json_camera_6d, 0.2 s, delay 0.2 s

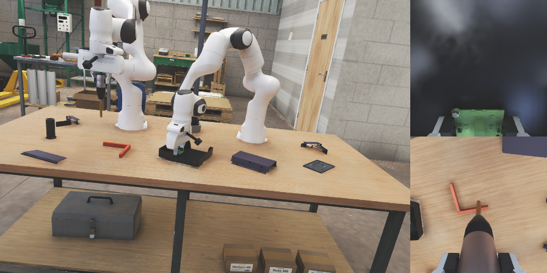R -438 -239 1273, -11 95 30, -96 -17 21, 37. L -125 66 1431, -12 95 29, -35 23 -91, 44. Camera 527, 10 -95 -30
{"right": {"position": [-0.438, -0.239, 1.273], "rotation": [-0.246, 0.263, -0.933, -0.963, -0.172, 0.206], "gripper": 0.037}, "left": {"position": [-0.125, 0.066, 1.431], "rotation": [0.927, 0.216, -0.307, -0.354, 0.235, -0.905], "gripper": 0.044}}

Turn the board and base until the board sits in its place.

{"right": {"position": [-0.438, -0.240, 1.273], "rotation": [-0.247, 0.263, -0.933, -0.963, -0.172, 0.206], "gripper": 0.027}, "left": {"position": [-0.125, 0.067, 1.432], "rotation": [0.927, 0.215, -0.307, -0.353, 0.226, -0.908], "gripper": 0.059}}
